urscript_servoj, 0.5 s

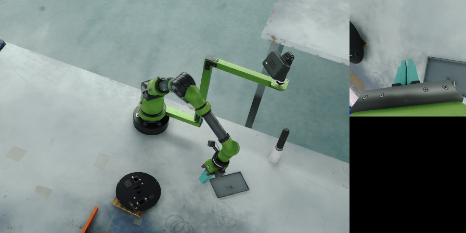R joints -48 39 23 97 -57 77 14, 231 341 809, 20 -32 -93, -77 54 -35, 6. Camera 1297 494 2383, -64 -19 -75, -37 92 9
servoj([-0.8441, 0.6846, 0.3999, 1.6925, -1.0002, 1.3450, 0.2409])
rq_move(238)

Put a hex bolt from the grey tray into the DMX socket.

servoj([-0.8075, 0.6554, 0.2629, 1.8234, -1.2444, 1.4806, -0.2675])
rq_move(240)
